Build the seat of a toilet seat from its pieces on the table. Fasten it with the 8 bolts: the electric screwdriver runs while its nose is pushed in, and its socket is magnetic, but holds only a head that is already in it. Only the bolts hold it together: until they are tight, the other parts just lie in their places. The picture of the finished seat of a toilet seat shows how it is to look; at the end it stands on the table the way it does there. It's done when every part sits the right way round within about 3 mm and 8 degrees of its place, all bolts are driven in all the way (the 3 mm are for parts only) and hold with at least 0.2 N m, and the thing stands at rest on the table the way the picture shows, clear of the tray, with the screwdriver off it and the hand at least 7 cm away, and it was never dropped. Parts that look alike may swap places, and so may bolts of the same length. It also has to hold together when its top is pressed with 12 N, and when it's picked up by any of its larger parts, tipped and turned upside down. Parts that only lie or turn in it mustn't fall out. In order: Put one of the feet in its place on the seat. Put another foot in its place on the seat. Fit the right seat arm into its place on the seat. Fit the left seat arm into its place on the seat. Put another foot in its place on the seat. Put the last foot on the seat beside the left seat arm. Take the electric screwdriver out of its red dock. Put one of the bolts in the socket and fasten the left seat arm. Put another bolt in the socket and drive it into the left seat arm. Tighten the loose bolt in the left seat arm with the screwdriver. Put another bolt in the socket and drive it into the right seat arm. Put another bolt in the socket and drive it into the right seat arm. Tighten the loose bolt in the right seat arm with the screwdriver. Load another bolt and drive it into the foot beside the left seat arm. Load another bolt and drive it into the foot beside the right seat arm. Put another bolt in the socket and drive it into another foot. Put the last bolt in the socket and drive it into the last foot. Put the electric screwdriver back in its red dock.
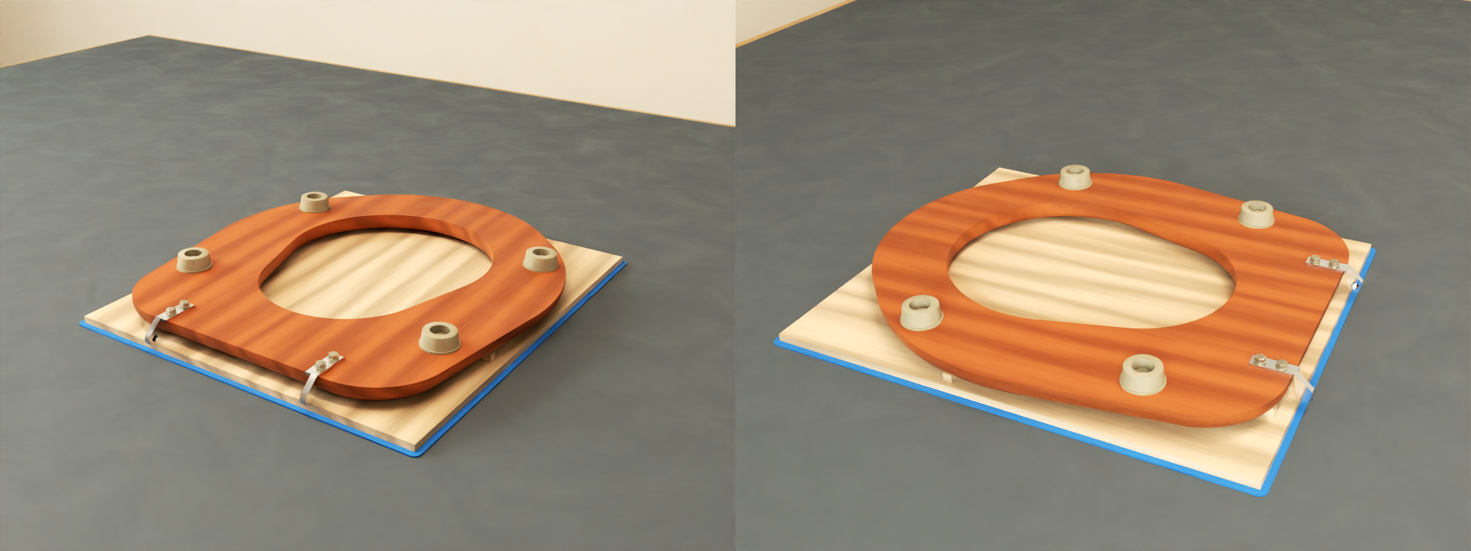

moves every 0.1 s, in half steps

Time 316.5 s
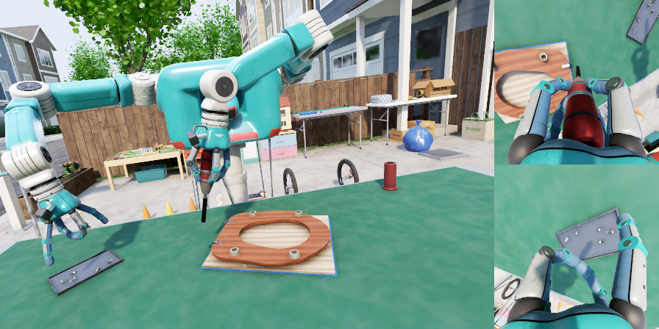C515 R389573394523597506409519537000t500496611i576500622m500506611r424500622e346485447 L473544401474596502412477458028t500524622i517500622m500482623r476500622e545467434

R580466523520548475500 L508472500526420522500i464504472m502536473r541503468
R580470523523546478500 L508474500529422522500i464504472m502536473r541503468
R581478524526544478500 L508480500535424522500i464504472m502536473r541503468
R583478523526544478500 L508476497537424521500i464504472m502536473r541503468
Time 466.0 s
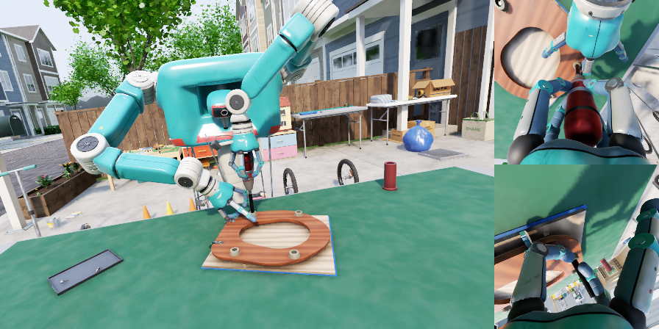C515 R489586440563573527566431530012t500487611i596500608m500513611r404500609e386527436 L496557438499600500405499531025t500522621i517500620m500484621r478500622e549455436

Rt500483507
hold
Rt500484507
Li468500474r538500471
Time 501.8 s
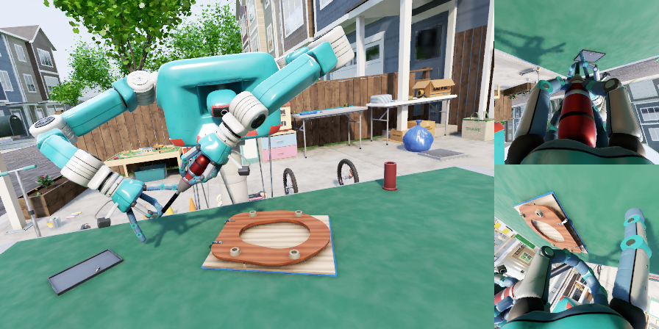C515 R438568407569571516478499598000t500496611i585500617m500504611r415500617e352510448 L461544405426567505529539413024t500519621i518500622m500482622r481500622e558478434

Rt500499500m500501500 Li464497471r536497471
Rt500498500m500502500 Li464497471r536497471
Rt500496500m500504500 Li464497471r536497471
Rt500495500m500505500 Li464497471r536497471
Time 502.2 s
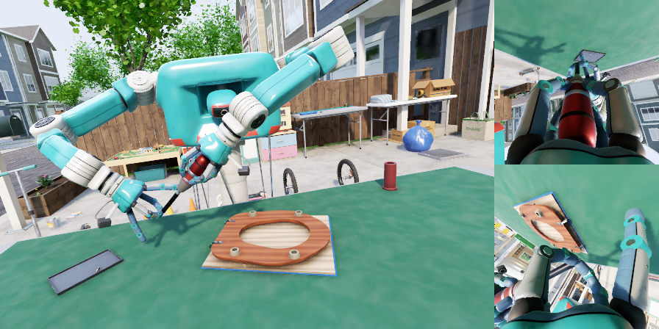C515 R438568407569571516478499598000t500493610i585500617m500507611r415500617e352510448 L461544405426567505529539413024t500519621i518500622m500482622r481500622e558478434

Rt500495500 Li464497471r536497471
Rt500496500 Li464497471r536497471
R500494500t500495500i503500498m500504500r497500498 L499496501i464497471r536497471
R494492500i507500495m500504500r495500497 L503492500i464497471r536497471
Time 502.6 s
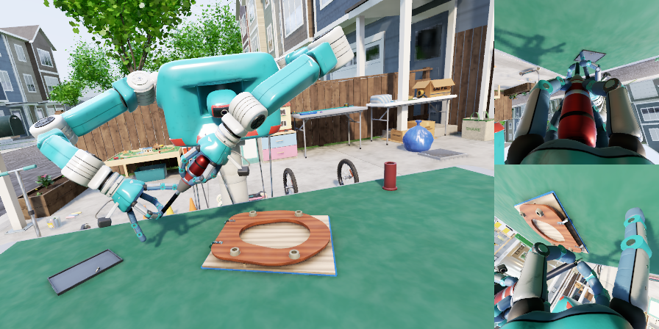C515 R438567406569571516478500598010t500487610i586500617m500511611r415500617e353510448 L460544405426567505529539413024t500519621i518500622m500482622r481500622e558478434

R489488500t500497501i509500493m500505501r494500496 L510488498i464497471r536497471
R482484499i508500494m500503501r488500491 L520480494496504499500i464497471r536497471
R476482499i506500495r494500495 L529472489490510496500i464497471r536497471
R476482499m500501500r496500497 L542470485480520489500i464497471r536497471
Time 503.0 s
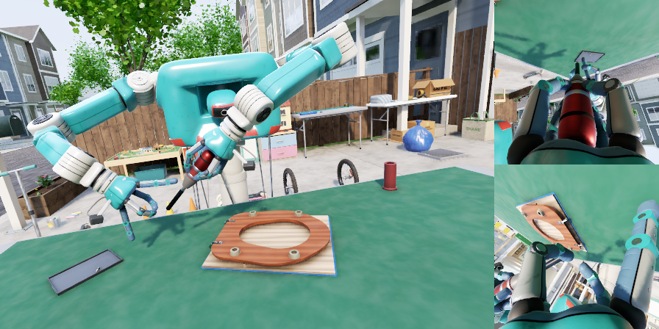C515 R434565406569571516478500598015t500485611i595500610m500514611r407500611e350508450 L466540403428569505525534409024t500519621i518500622m500482622r481500622e561476434

R479484499r497500497 L550470479468532484500i464497471r536497471
R487490502i501500499r497500497 L561476473460546479500i464497471r536497471
R496494502i501500499 L568482471453558475500i464497471r536497471
R499496501 L571490471452564472500i464497471r536497471
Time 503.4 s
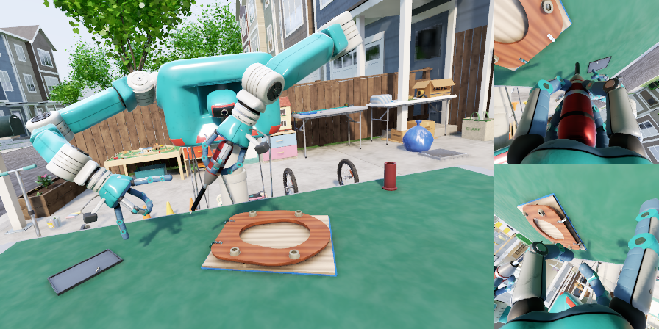C515 R432563406569571516478500598016t500485611i596500609m500515611r404500609e349507451 L480537397443582505491501400024t500519621i518500622m500482622r481500622e564469435

L568496471457568470500i464497471r536497471e496480502
L570500470461572472500t500475484i464497471r536497471
L570502470464574471500i464497471r536497471
L568508468469576471500i464497471r536497471
